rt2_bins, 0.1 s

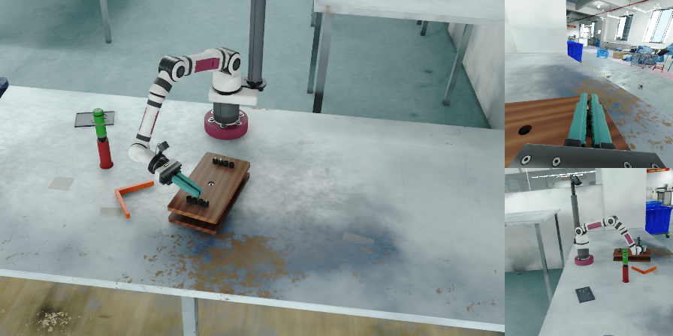R 525 -15 113, 49 85 -18, 86 -50 -2, 6. Camera 1758 244 1191, -79 -6 -62, -11 99 4

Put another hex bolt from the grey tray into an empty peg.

0 128 128 126 128 128 128 255
